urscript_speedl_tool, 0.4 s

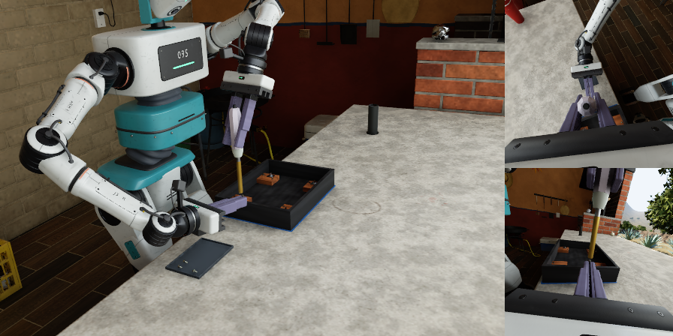R -61 554 1140, 66 14 74, 74 0 -67, 2. L -67 388 1134, -28 90 -33, -75 0 67, 28. Base. Camera 637, -2 38 93, 100 5 0

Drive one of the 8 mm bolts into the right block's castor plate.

speedl(in_tool([0.000, 0.000, 0.000, 0.00, 0.00, 0.00]), a=5) # right
rq_move(255) # right
speedl(in_tool([-0.006, 0.000, 0.004, 0.00, 0.00, 0.00]), a=5) # left
rq_move(255) # left
set_base([0.000, 0.000, 0.000])
